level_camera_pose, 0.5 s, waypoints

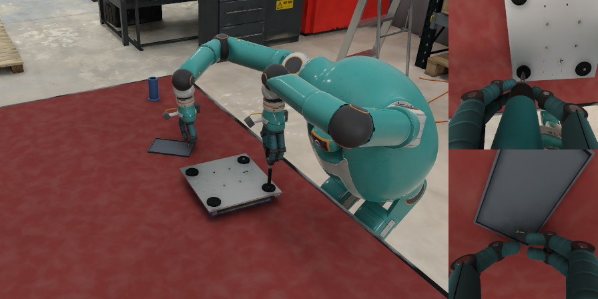R -100 890 1533, 9 99 5, -36 -1 93, 8, tips 0 -13 129, 12 12 130, -12 12 131. L 148 751 1223, 1 100 -1, -31 1 95, 22, tips 0 20 145, 12 -18 146, -12 -20 146. Base. Camera 913, 1 52 86, 100 -2 0
R475722633509599505464499593008t500500500i500500500m500500500 L537688556501600499469501595022t500500500i500500500m500500500 B500500500

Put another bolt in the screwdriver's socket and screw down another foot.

R475722633509600505463499593008i500499500m500499499 L537688556501600499469501595007t500469484i500524489m500529485
